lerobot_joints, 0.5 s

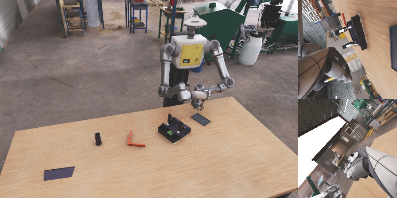R joints 29 12 5 105 97 -81 42, 580 -50 1083, -55 84 1, 84 55 3, 0, tips 22 61 116, 21 38 77, 6 37 76, -10 33 70. L joints 43 19 -78 99 -37 -58 9, 620 -105 913, 96 16 -24, -17 99 -3, 0, tips 19 -45 122, 20 -57 123, 7 -49 68, -11 -47 60. Torso joints 731. Base. Camera 1684 -880 1892, -78 24 -58, 27 96 4
{"right_j1.pos": 28.8, "right_j2.pos": 12.1, "right_j3.pos": 5.4, "right_j4.pos": 104.9, "right_j5.pos": 97.4, "right_j6.pos": -81.0, "right_j7.pos": 42.4, "right_grip.pos": 0, "right_thumb_x.pos": 21.9, "right_thumb_y.pos": 61.2, "right_thumb_z.pos": 116.3, "right_index_x.pos": 21.3, "right_index_y.pos": 37.9, "right_index_z.pos": 76.7, "right_middle_x.pos": 5.5, "right_middle_y.pos": 36.7, "right_middle_z.pos": 76.1, "right_ring_x.pos": -9.8, "right_ring_y.pos": 33.0, "right_ring_z.pos": 70.2, "left_j1.pos": 43.3, "left_j2.pos": 19.0, "left_j3.pos": -78.4, "left_j4.pos": 98.5, "left_j5.pos": -36.6, "left_j6.pos": -57.9, "left_j7.pos": 8.9, "left_grip.pos": 0, "left_thumb_x.pos": 18.8, "left_thumb_y.pos": -45.0, "left_thumb_z.pos": 121.8, "left_index_x.pos": 20.0, "left_index_y.pos": -56.8, "left_index_z.pos": 122.5, "left_middle_x.pos": 7.1, "left_middle_y.pos": -48.7, "left_middle_z.pos": 68.1, "left_ring_x.pos": -11.5, "left_ring_y.pos": -46.6, "left_ring_z.pos": 60.3, "t1.pos": 731.4, "forward.pos": 0.0, "left.pos": 0.0, "turn_left.pos": 0.0}

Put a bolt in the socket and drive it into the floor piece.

{"right_j1.pos": 28.8, "right_j2.pos": 12.2, "right_j3.pos": 5.2, "right_j4.pos": 105.1, "right_j5.pos": 97.1, "right_j6.pos": -81.0, "right_j7.pos": 42.5, "right_grip.pos": 0, "right_thumb_x.pos": 23.2, "right_thumb_y.pos": 68.7, "right_thumb_z.pos": 111.9, "right_index_x.pos": 22.2, "right_index_y.pos": 46.9, "right_index_z.pos": 61.7, "right_middle_x.pos": 5.5, "right_middle_y.pos": 46.7, "right_middle_z.pos": 63.1, "right_ring_x.pos": -10.1, "right_ring_y.pos": 44.0, "right_ring_z.pos": 57.7, "left_j1.pos": 43.2, "left_j2.pos": 16.9, "left_j3.pos": -78.5, "left_j4.pos": 97.5, "left_j5.pos": -36.7, "left_j6.pos": -62.4, "left_j7.pos": 8.9, "left_grip.pos": 0, "left_thumb_x.pos": 19.8, "left_thumb_y.pos": -49.0, "left_thumb_z.pos": 119.9, "left_index_x.pos": 20.6, "left_index_y.pos": -52.9, "left_index_z.pos": 120.5, "left_middle_x.pos": 7.1, "left_middle_y.pos": -48.7, "left_middle_z.pos": 68.3, "left_ring_x.pos": -11.0, "left_ring_y.pos": -46.0, "left_ring_z.pos": 60.4, "t1.pos": 732.4, "forward.pos": -0.1, "left.pos": 0.1, "turn_left.pos": 0.0}
